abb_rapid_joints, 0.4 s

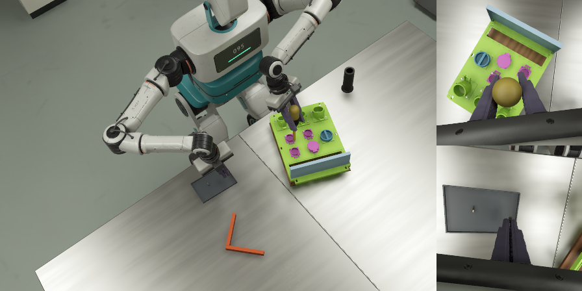R joints 82 71 -78 118 -83 87 -127, 389 -279 50, 0 19 -98, 12 97 19, 2. L joints 128 8 -108 100 -76 78 -79, 454 7 169, 36 10 -93, 26 -97 0, 35. Torso joints 228. Base. Camera 1211 -631 1663, -49 21 -85, 58 80 -14
T_ROB_R: MoveAbsJ [81.7,71.4,-78.3,117.8,-83.3,86.6,-127.1], vmax, fine, tool0;
T_ROB_R: g_MoveTo 1.8;
T_ROB_L: MoveAbsJ [127.8,8.4,-108.1,100.3,-76.4,77.7,-78.9], vmax, fine, tool0;
T_ROB_L: g_MoveTo 34.8;
Set_torso [228.4];
Set_base [0.0,0.0,0.0];

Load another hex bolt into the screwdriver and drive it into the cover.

T_ROB_R: MoveAbsJ [78.8,66.8,-75.9,110.4,-71.3,79.6,-97.9], vmax, fine, tool0;
T_ROB_R: g_MoveTo 0.0;
T_ROB_L: MoveAbsJ [127.6,8.4,-108.5,101.1,-76.9,77.2,-78.2], vmax, fine, tool0;
T_ROB_L: g_MoveTo 23.7;
Set_base [0.0,0.1,0.0];
